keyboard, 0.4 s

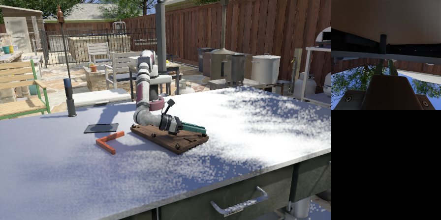R 135 389 917, 95 28 11, -11 -1 99, 15. Camera 444, -1 31 95, 100 3 0

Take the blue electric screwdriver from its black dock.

> a17 r59 w3 k1 e1 j1 z5
